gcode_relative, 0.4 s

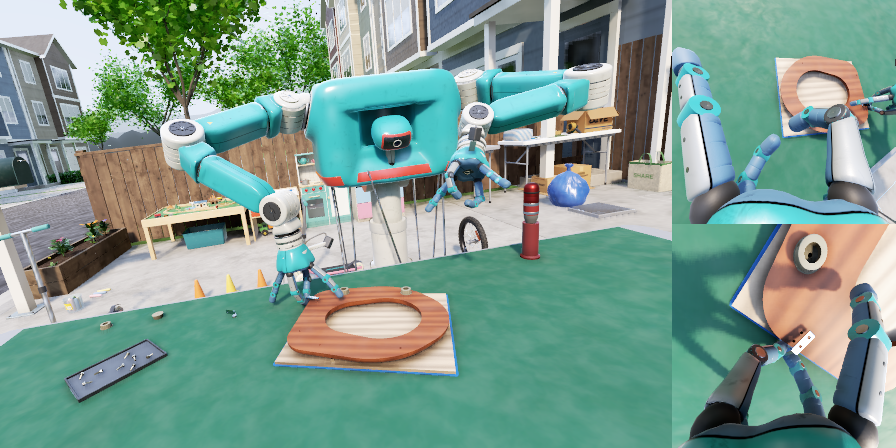R 371 -310 28, 6 11 -99, 88 -47 0, 0, tips 0 -3 123, 84 0 117, 0 7 123, -86 0 116. L 444 35 212, 54 -45 -71, 16 -77 62, 18, tips 0 16 111, 95 0 110, 0 -15 111, -96 0 109. Base. Camera 1107 -313 382, -96 12 -25, 15 98 -12

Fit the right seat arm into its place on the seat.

T1 G91 G1 X-0.8 Y-0.6 Z-3.9 A1.0 B0.7 C2.2 S0.0
T2 G91 G1 X0.0 Y0.0 Z0.0 A0.0 B0.0 C0.0 S17.6
